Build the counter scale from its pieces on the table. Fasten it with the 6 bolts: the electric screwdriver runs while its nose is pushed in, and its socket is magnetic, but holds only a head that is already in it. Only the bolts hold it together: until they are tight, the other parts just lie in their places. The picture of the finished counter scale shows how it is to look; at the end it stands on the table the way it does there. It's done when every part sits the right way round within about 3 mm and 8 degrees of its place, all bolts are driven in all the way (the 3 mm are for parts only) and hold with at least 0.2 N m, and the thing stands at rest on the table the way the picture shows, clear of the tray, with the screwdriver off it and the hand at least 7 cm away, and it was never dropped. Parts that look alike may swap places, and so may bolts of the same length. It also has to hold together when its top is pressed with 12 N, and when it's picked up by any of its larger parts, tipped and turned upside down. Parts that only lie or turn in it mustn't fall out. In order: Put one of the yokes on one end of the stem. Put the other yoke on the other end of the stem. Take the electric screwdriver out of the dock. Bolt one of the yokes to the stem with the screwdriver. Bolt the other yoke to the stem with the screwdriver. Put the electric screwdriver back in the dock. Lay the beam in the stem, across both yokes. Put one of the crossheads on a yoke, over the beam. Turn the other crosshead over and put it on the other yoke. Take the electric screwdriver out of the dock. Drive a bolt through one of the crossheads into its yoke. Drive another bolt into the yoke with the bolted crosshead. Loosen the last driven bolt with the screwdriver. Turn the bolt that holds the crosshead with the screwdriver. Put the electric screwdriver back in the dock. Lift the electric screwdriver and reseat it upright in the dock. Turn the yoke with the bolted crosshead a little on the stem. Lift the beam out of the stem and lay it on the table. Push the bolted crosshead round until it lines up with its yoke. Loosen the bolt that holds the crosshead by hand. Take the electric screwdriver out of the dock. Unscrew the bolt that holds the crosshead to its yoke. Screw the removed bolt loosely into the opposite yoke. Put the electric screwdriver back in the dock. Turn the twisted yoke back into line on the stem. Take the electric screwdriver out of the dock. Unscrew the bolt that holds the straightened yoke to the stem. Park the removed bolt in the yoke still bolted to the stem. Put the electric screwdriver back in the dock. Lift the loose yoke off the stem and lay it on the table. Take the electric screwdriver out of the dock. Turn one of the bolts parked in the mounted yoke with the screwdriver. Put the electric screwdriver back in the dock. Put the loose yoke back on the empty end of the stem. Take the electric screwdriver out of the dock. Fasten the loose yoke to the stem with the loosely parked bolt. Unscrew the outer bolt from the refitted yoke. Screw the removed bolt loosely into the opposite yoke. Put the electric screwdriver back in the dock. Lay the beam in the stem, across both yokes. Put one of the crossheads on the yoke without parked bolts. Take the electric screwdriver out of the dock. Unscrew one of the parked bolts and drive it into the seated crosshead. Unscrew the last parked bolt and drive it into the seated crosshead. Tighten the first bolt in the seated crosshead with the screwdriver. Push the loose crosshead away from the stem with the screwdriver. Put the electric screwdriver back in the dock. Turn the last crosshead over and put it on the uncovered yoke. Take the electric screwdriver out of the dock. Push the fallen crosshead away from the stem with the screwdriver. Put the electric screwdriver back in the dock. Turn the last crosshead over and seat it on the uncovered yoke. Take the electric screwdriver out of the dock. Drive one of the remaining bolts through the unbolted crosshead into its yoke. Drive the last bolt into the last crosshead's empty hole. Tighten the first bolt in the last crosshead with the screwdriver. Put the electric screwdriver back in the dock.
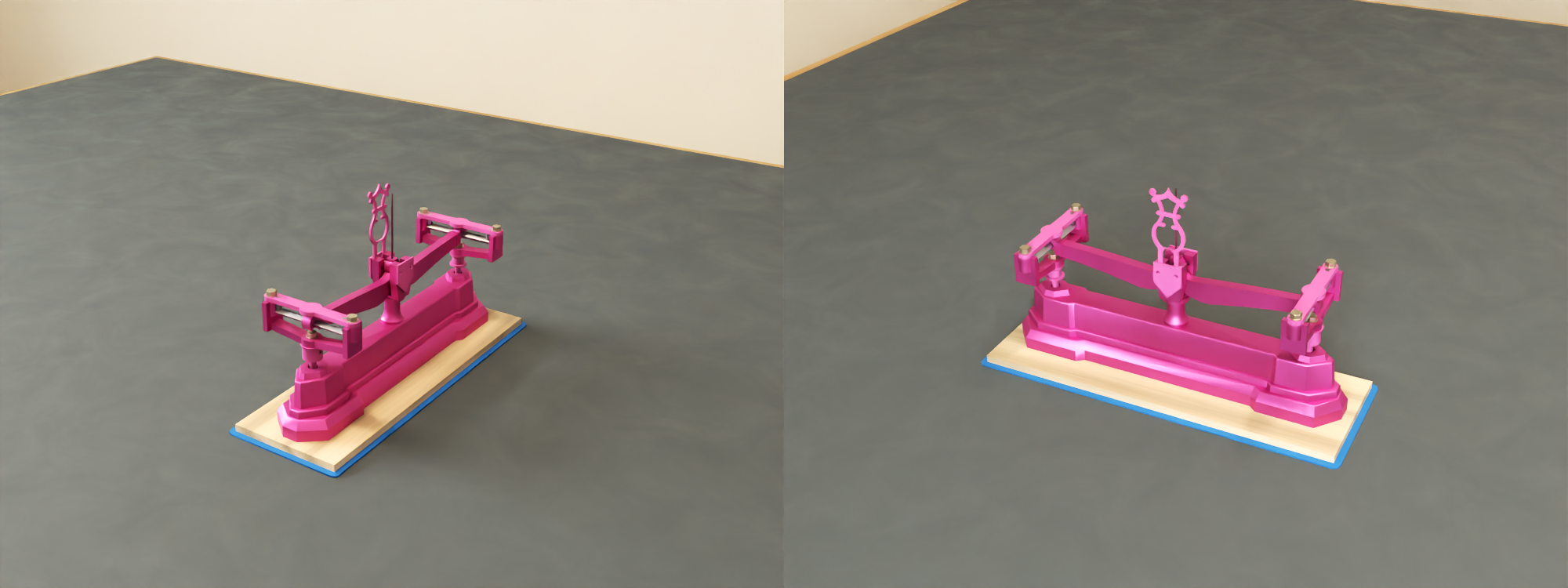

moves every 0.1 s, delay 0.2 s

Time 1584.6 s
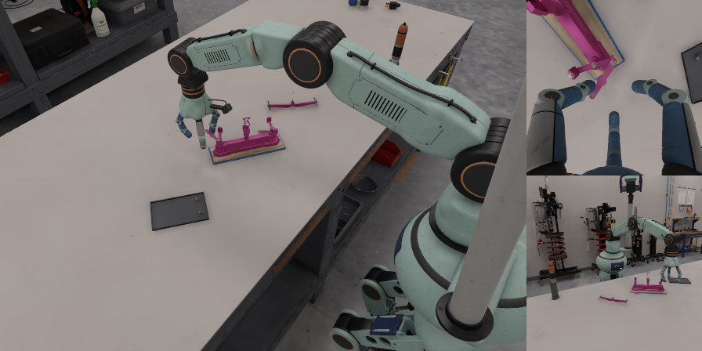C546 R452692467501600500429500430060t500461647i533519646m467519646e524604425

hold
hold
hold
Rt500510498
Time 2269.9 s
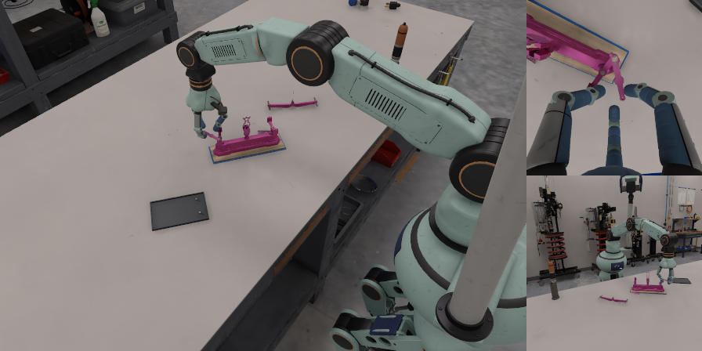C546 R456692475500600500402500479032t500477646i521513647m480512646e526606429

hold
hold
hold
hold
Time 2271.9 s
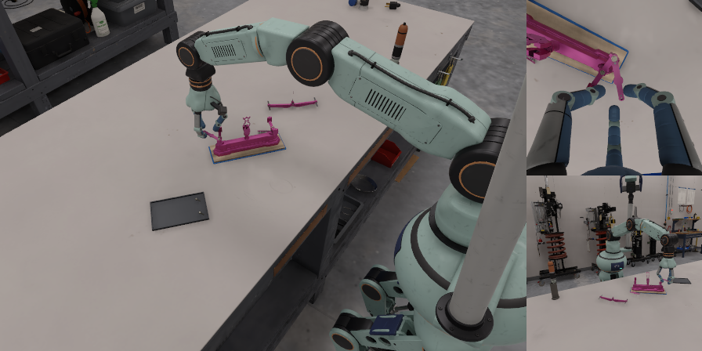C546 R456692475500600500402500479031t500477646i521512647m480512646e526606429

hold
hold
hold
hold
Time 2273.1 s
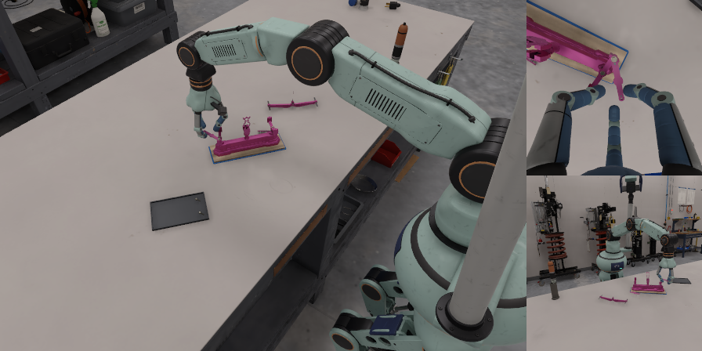C546 R456692475500600500402500480031t500477646i521512647m480512646e526605429

hold
hold
hold
hold
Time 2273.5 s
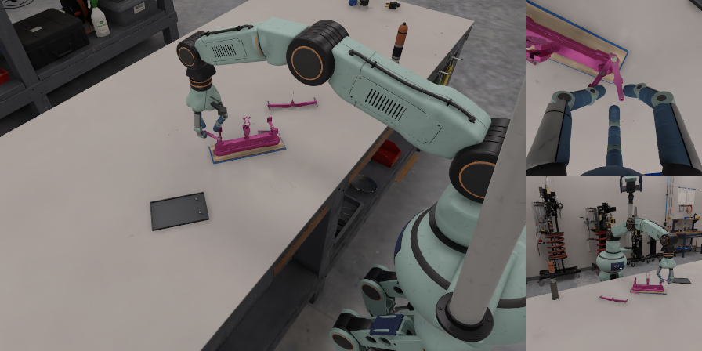C546 R456692475500600500402500480031t500477646i521512647m480512646e526605429

hold
hold
hold
hold
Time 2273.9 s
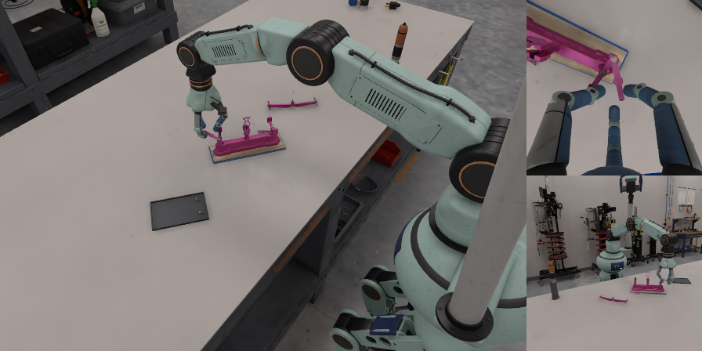C546 R456692475500600500402500480031t500477646i521512647m480512646e526605429

hold
hold
R500500501500501500500
hold
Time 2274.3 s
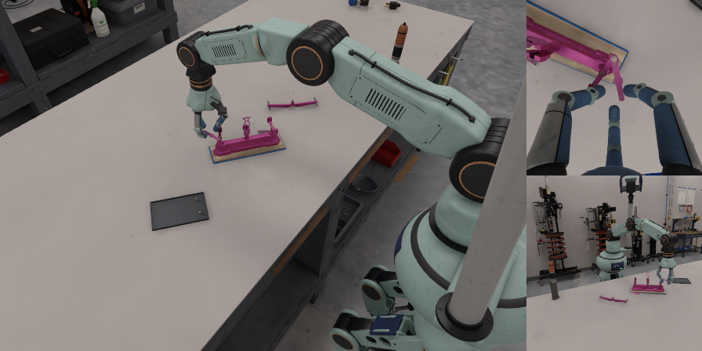C546 R456692475500600500402500480031t500477646i521512647m480512646e526605429

R500501501500501500500
R500500501500502500500
hold
R500500500
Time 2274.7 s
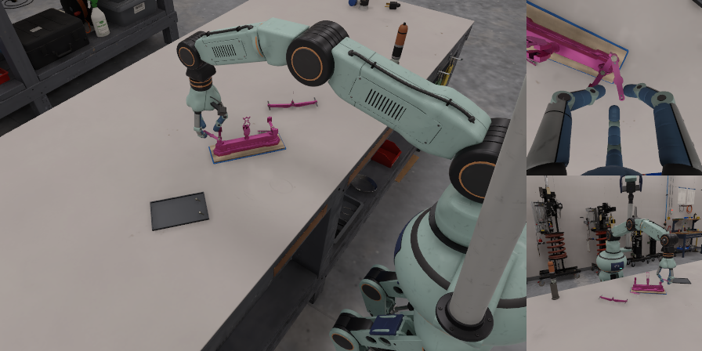C546 R456692475500600500402500482031t500477646i521512647m480512646e526606429

hold
hold
hold
hold
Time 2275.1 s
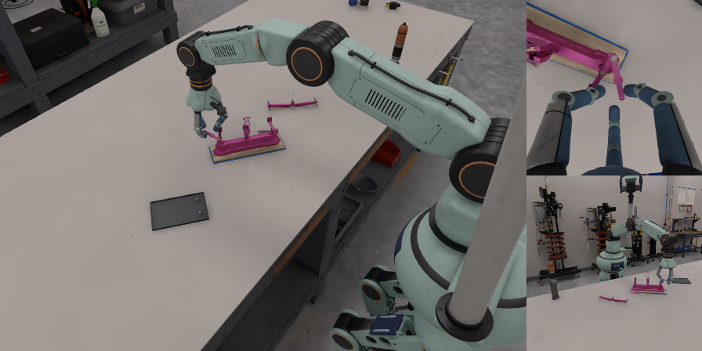C546 R456692475500600500401500483031t500477646i521512647m480512646e526606429

hold
hold
hold
hold
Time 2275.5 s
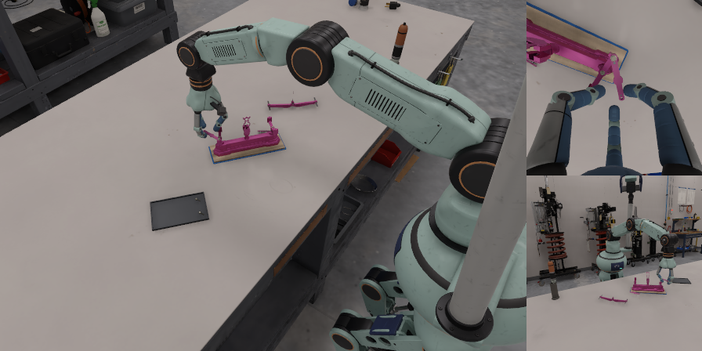C546 R456692475500600500401500483031t500477646i521512647m480512646e526606429

hold
hold
hold
hold
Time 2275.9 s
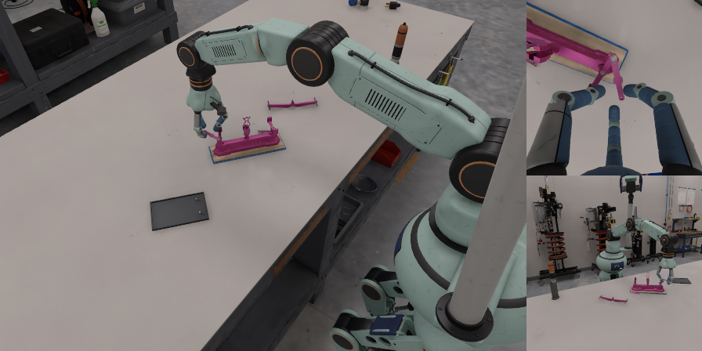C546 R456692475500600500401500483031t500477646i521512647m480512646e526606429

hold
hold
hold
hold
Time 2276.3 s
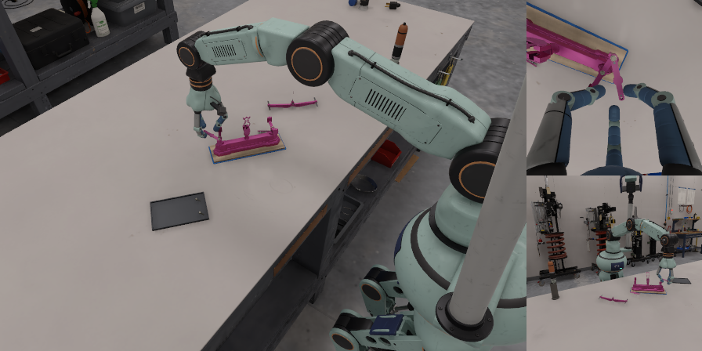C546 R456692475500600500401500483031t500477646i521512647m480512646e526606429

hold
hold
hold
hold
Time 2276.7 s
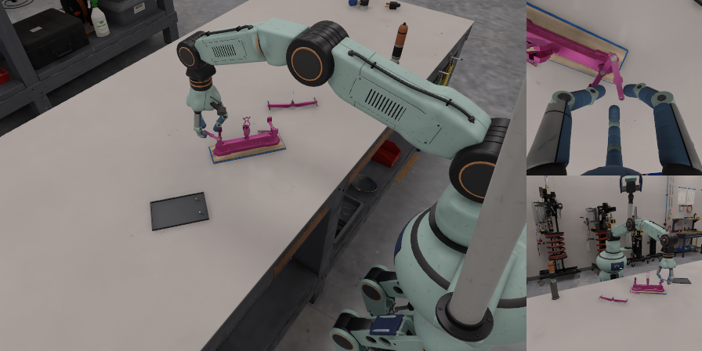C546 R456692475500600500401500483031t500477646i521512647m480512646e526606429

R501500500500501500500
hold
R501500501500501500500
R501500501500501500500
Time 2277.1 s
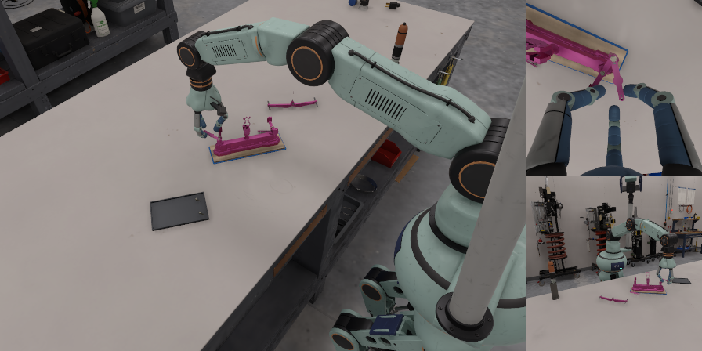C546 R456692475500600500401500484031t500477646i521512647m480512646e526605429

hold
hold
hold
hold
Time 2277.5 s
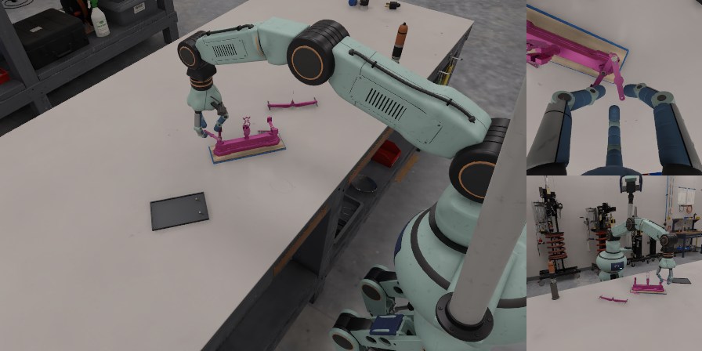C546 R456692476500600500401500485031t500477646i521512647m480512646e526605429

hold
hold
hold
hold
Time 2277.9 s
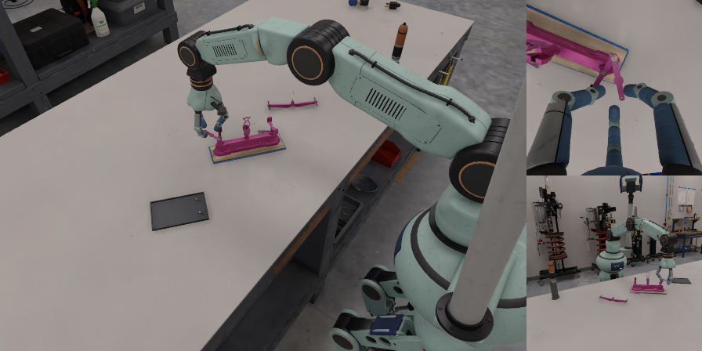C546 R456692476500600500401500485031t500477646i521512647m480512646e526605429

Ri500500499
hold
hold
hold
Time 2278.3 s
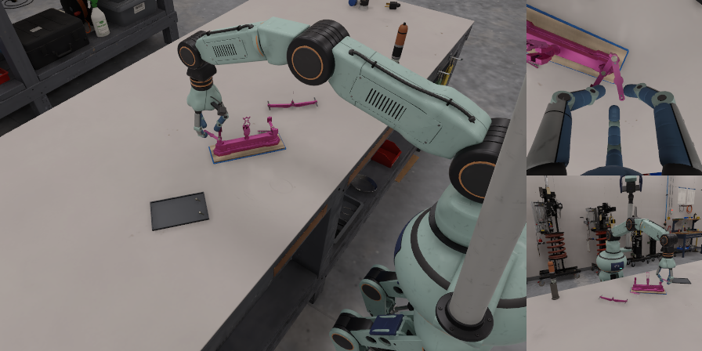C546 R456692476500600500401500485031t500477646i521512646m480512646e526605429

hold
hold
hold
hold
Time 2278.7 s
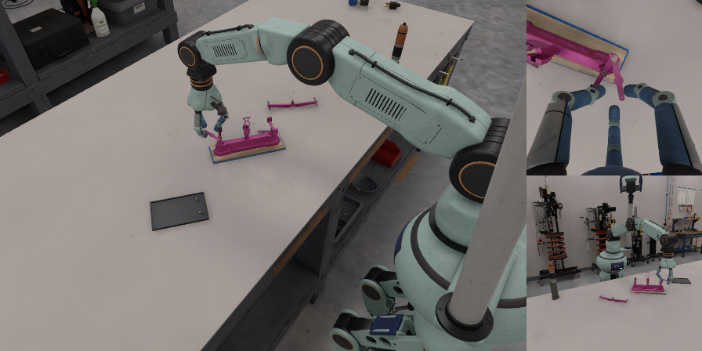C546 R456692476500600500401500485031t500477646i521512646m480512646e526605429

hold
hold
hold
hold
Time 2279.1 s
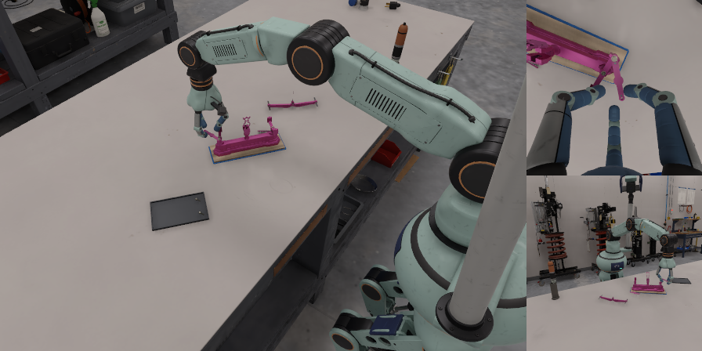C546 R456692476500600500401500485031t500477646i521512646m480512646e526605429

hold
R500500500500501500500
R501500500
R501500500500501500500
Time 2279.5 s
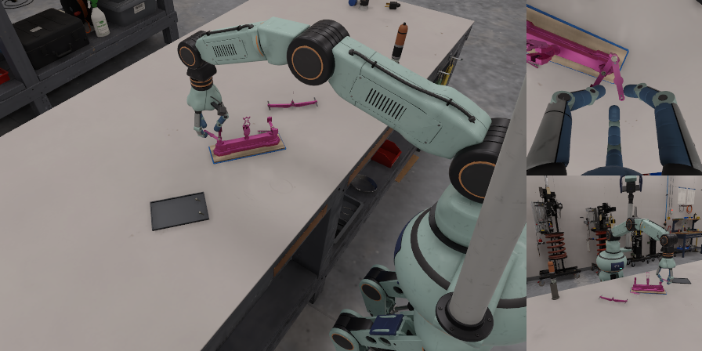C546 R456692476500600500401500485031t500477646i521512646m480512646e526605429

R501500501500502500500
R500500501500501500500i500500501
R500500500
hold
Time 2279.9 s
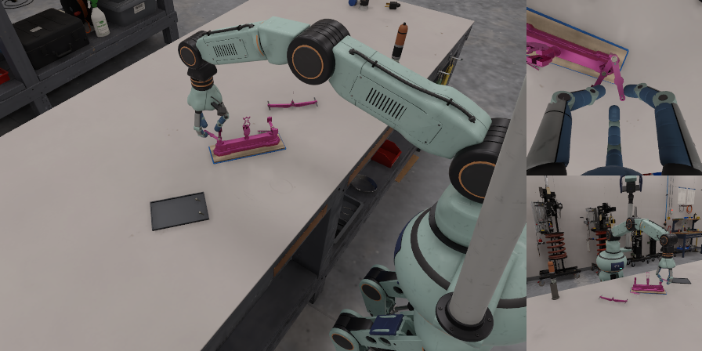C546 R457692476500600500401500487032t500477646i521512646m480512646e526605429

hold
hold
hold
hold
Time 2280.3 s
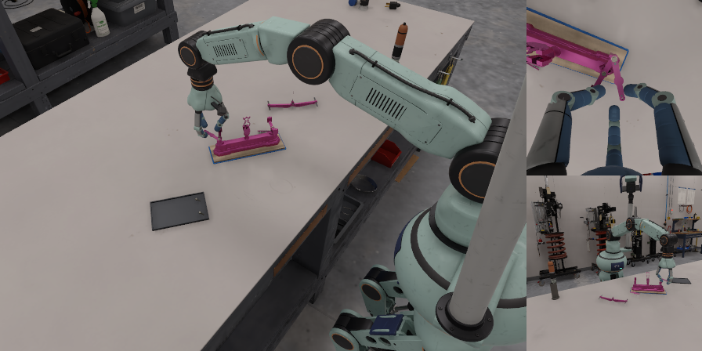C546 R457692476500600500401500487032t500477646i521512647m480512646e526605429

hold
hold
hold
hold
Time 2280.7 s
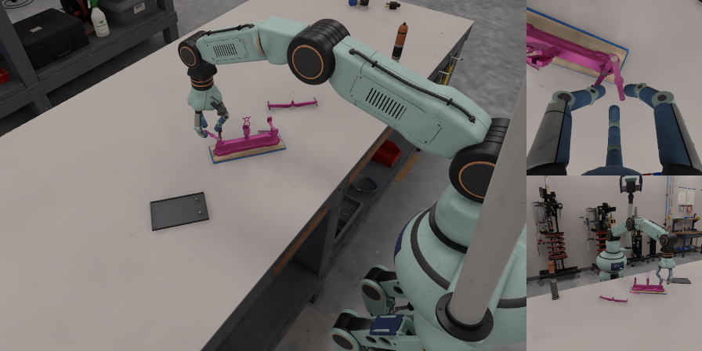C546 R457692476500600500401500487032t500477646i521512647m480512646e526605429

hold
hold
hold
hold
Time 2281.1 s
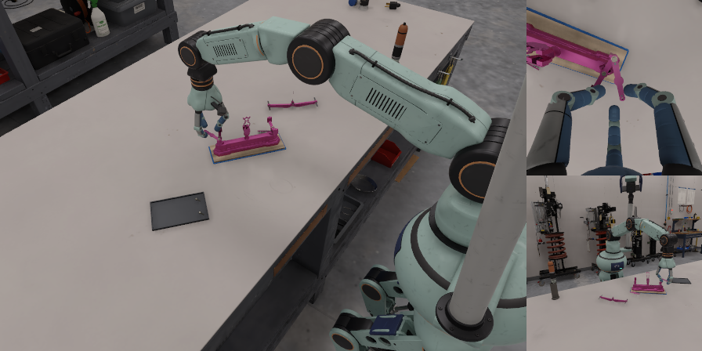C546 R457692476500600500401500487032t500477646i521512647m480512646e526605429

hold
hold
hold
hold
